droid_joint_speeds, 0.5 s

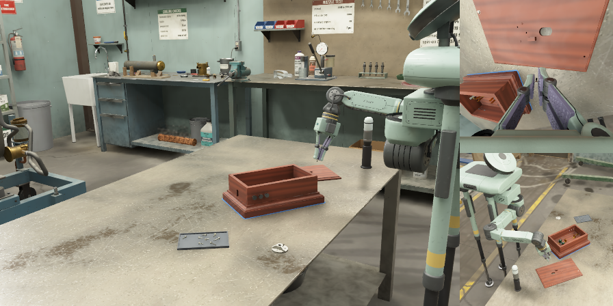R joints 95 95 -81 100 -66 87 53, 625 -282 863, 15 32 -94, -70 -64 -33, 6. Torso joints 582. Base. Camera -55 1309 1359, 55 -79 -27, -82 -57 -3

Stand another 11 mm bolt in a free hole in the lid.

[0.02, 0.15, -0.35, -0.12, -0.20, 0.00, 0.73, 1.00, 0.000, 0.000, 0.000, 0.000]
